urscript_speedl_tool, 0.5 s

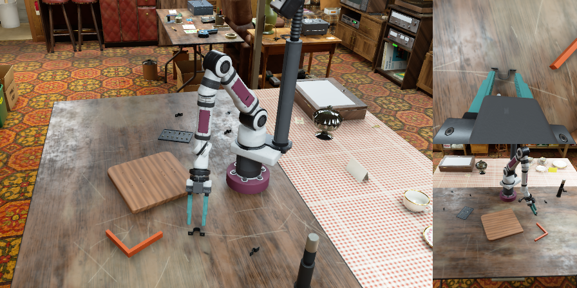R -38 890 956, -4 86 -50, -100 -1 8, 37. Camera 932, 2 52 85, 100 -3 0

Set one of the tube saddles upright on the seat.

speedl(in_tool([-0.011, -0.004, 0.043, 0.00, 0.00, 0.00]), a=5)
rq_move(137)
